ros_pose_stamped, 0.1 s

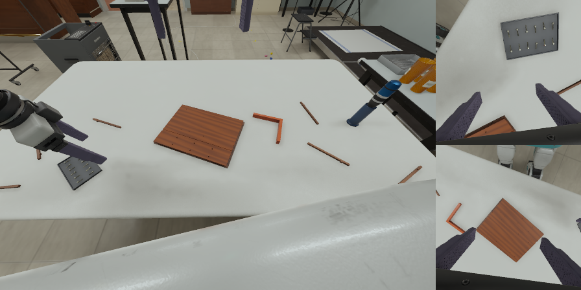R 437 -55 404, 0 0 -100, 0 100 0, 128. L 459 310 122, 18 -12 -98, 80 60 7, 107. Base. Head -12 55. Camera 140 -15 486, 56 -12 -82, -21 -98 0
right_pose: {position: {x: 0.4365, y: -0.0545, z: 0.4043}, orientation: {x: 0.001, y: 1.000, z: -0.001, w: 0.002}}
right_gripper: {position: 0.1280}
left_pose: {position: {x: 0.4589, y: 0.3105, z: 0.1215}, orientation: {x: 0.449, y: 0.887, z: -0.012, w: 0.105}}
left_gripper: {position: 0.1070}
base: {forward: 0.0000, left: 0.0000, turn_left: 0.000}
head: {pan: -0.209, tilt: 0.962}

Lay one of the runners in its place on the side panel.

right_pose: {position: {x: 0.4367, y: -0.0546, z: 0.4042}, orientation: {x: 0.001, y: 1.000, z: 0.000, w: 0.002}}
left_pose: {position: {x: 0.4834, y: 0.3148, z: 0.1146}, orientation: {x: 0.506, y: 0.857, z: 0.019, w: 0.094}}
left_gripper: {position: 0.0970}
base: {forward: 0.0000, left: 0.0001, turn_left: 0.000}
head: {pan: -0.208, tilt: 0.961}
